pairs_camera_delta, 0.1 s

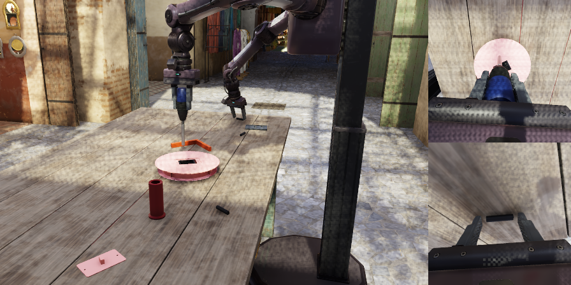R 145 -149 2142, 22 81 54, -76 -20 62, 62. L -106 -122 1242, 0 96 29, -94 -10 33, 37. Base. Camera 1273, 1 -96 -30

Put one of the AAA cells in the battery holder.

R: position x=+1 y=+3 z=+2 rotation rx=+0.0 ry=-0.1 rz=+0.1 | L: position x=+0 y=-1 z=+0 rotation rx=-0.1 ry=+0.0 rz=+0.0 grip=-37 | base forward=+0 left=+0 turn_left=+0.0
